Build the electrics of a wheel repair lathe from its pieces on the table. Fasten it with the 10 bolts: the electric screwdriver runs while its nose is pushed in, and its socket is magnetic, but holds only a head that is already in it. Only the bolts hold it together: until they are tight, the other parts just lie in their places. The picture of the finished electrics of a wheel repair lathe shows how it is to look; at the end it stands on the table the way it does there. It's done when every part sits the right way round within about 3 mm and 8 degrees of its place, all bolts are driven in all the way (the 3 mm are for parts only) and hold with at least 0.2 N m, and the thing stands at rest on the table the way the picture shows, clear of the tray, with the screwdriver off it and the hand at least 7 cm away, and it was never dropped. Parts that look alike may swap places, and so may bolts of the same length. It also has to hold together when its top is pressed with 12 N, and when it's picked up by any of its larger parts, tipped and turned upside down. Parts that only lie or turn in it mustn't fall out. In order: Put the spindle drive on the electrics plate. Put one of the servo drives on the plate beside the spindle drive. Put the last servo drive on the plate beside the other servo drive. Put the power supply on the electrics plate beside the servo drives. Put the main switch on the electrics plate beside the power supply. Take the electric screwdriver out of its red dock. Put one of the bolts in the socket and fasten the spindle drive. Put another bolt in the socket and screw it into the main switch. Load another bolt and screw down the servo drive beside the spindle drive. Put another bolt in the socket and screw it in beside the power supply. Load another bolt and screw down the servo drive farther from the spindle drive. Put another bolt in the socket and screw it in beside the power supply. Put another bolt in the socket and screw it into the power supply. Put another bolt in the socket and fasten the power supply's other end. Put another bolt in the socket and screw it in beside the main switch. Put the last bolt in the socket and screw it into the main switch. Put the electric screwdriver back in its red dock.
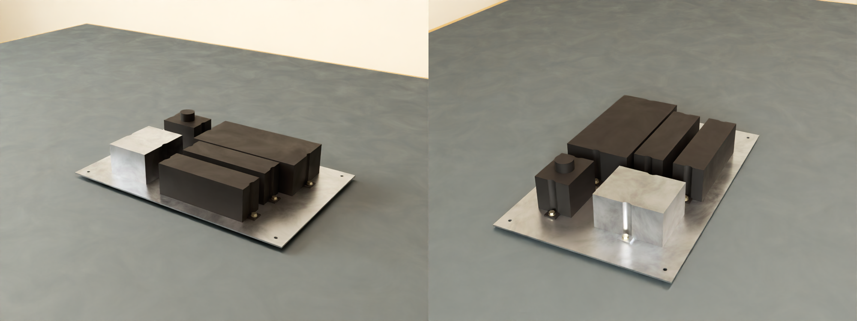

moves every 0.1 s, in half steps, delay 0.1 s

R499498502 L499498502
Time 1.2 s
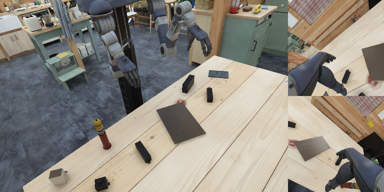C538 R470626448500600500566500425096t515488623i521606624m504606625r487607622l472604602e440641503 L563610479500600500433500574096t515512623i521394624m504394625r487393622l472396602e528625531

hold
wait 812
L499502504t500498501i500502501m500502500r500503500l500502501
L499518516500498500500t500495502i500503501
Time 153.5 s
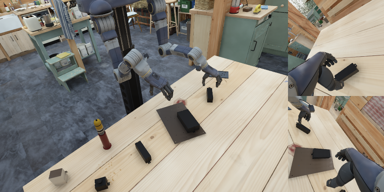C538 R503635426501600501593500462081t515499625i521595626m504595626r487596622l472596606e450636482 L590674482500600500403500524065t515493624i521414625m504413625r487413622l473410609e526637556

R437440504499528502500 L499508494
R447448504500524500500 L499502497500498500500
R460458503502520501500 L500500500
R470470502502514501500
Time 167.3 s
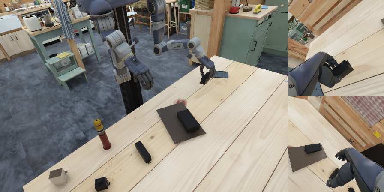C538 R486618427500600500579500438081t515499625i521595626m504595626r487596622l472596606e451633476 L588669504501600499426501567028t513475624i521432625m504432625r487433622l473436609e516641573

L492480549500530500500
L493482541500524500500t504468488
L496486531501518498500
L497490522503514499500
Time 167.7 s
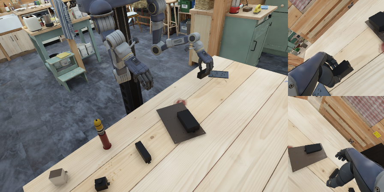C538 R486618427500600500579500438081t515499625i521595626m504595626r487596622l472596606e451633476 L587665515501600499442501582028t514475624i521432625m504433625r487434622l473436609e512641576

L497494515502510501500
L498496511
L499496509500502500500
L498496506500502500500
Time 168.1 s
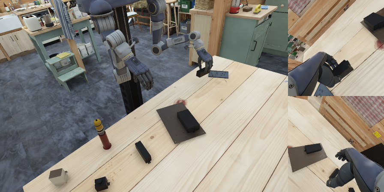C538 R486618427500600500579500438081t515499625i521595626m504595626r487596622l472596606e451633476 L587664517501600500447500585027t514475624i521432625m504433625r487434622l473436609e512641576

hold
hold
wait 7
B502504500
B506513500
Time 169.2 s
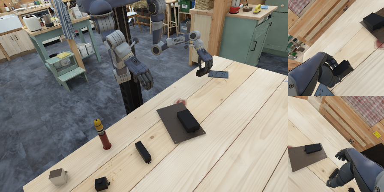C538 R486618427500600500579500438081t515499625i521595626m504595626r487596622l472596606e451633476 L587664517501600500447500585027t514475624i521432625m504433625r487434622l473436609e512641575

B512524500
B517534500
B521542500
B524549501
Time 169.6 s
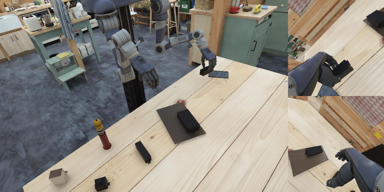C538 R498618430501600500579500438081t515499625i521595626m504595626r487596622l472596606e467633480 L599664521501600500447501585027t514475624i521432625m504433625r487434622l473436609e528641579

B526555501
B528558500
B528558500
B528556501
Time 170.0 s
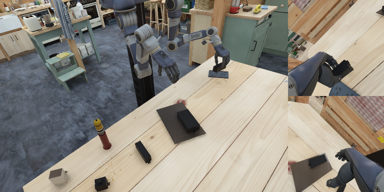C538 R521618437500600500579500438081t515499625i521595626m504595626r487596622l472596606e487633486 L622664527501600500447500585027t514475624i521432625m504433625r487434622l473436609e547641585

B526553501
L497498501 B524548500
B520541500
B516533500
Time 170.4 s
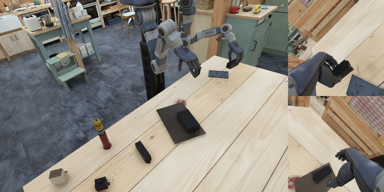C538 R547618444500600500579500438081t515499625i521595626m504595626r487596622l472596606e512633493 L647664535500600500447500585027t514475624i521432625m504433625r487434622l473436609e572641592

R491500499 B511523500
B506512500
hold
hold
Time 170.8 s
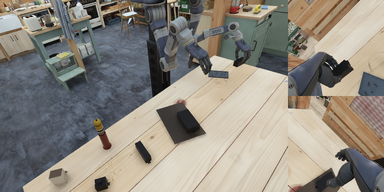C538 R559618448500600500579500438081t515499625i521595626m504595626r487596622l472596606e523633496 L659664538500600500447500585027t514475624i521432625m504433625r487434622l473436609e584641596

hold
hold
hold
hold
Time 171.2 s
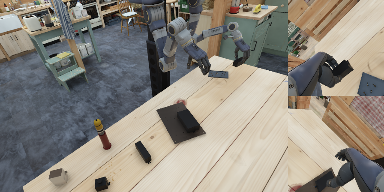C538 R557618447500600500579500438081t515499625i521595626m504595626r487596622l472596606e523633496 L658664538501600500447500585027t514475624i521432625m504433625r487434622l473436609e584641596

hold
hold
hold
hold
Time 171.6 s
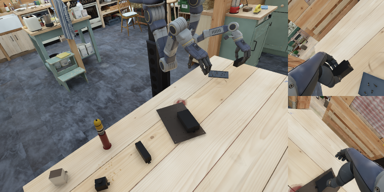C538 R558618447500600500579500438081t515499625i521595626m504595626r487596622l472596606e523633496 L658664538501600500447500585027t514475624i521432625m504433625r487434622l473436609e584641596

hold
hold
hold
R501500503t500501500i500499500r500499500l500499500 L497496501498502499500
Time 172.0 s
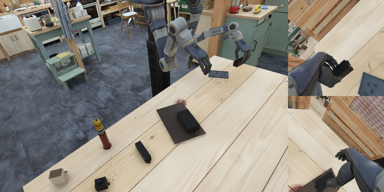C538 R558618447500600500579500438081t515499625i521595626m504595626r487596622l472596606e523633496 L658664538501600500447500585027t514475624i521432625m504433625r487434622l473436609e584641596

R509502504510504499500t500504500e490496486 L490494493491508499500
R518508505520510499500t500510501i500497501m500498500r500498500l500499501e474492471 L482490488483514496500
R524512506529512500500t500517501i500492501m500495500e466490464 L474486481477520495500
R531514508533514497500t500516500m500495499r500498500l500499501e471486464 L470484476474524495500
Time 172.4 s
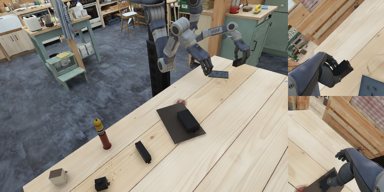C538 R562620449501599514575508434069t515508625i521591627m504593626r487594622l473595607e519632491 L655662535502599489456511589027t514475624i521432625m504433625r487434622l473436609e581640598

R532514509535516497500t500513499i500493499m500495499e479486470 L470486476472524496500
R534516510535516497500t500489499i500503499m500500499r500498500l500498501e492488476 L469488478472524496500
R532514509534516499500i500505499m500501500 L469486478473526494500
R532516509534516499500t500489499i500502499m500499500r500496500l500497501e508492488 L470482476473526494500
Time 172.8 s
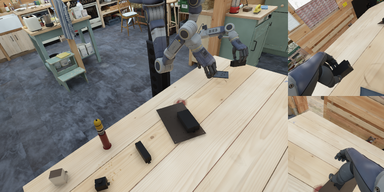C538 R569623451505592539567526430066t515508625i521589626m504590625r488592622l473593608e517629486 L648659528502595468474531591027t514475624i521432625m504433625r487434622l473436609e577640600

R534516510533516497500t500496500i500500499m500500501r500498500l500498501 L471482474472524496500
R532516509533514497500t499500500i500499500m500499500r500498500 L471484474472524496500
R531516511533514497500l500499500 L470486476472526496500
R529516510534516499500t500499500i500499500r500498500l500498501 L471486474472526496500
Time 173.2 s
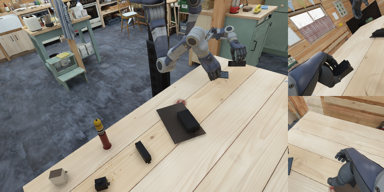C538 R577627454512579560560543432069t515505625i521589625m504589625r488590622l473591609e520628485 L642656521497586449493551586027t514475624i521432625m504433625r487434622l473436609e577640601

R531516511534516499500t500505500i500496500m500499500 L470486473470526495500
R531516511534516499500t501510500i500494500m500498500 L470486473470524495500
R530516512534516499500t501516499i500491500m500496500 L471488474472524496500
R530516512533516497500t500497500i500502500m500499500 L471488474473526494500
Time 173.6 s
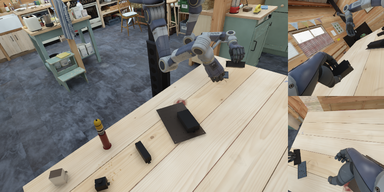C538 R584630456521560577552560439055t516514624i521582625m504587625r488588622l473590609e523628486 L636653514489573433510568572027t514475624i521432625m504433625r487434622l473436609e579640599

R532518514533516497500 L473488473473526494500
R532518514535516497500 L474486474472524496500
R530518512535516497500 L473486475472524496500
R531518511533516497500t500499500 L470488476473526494500
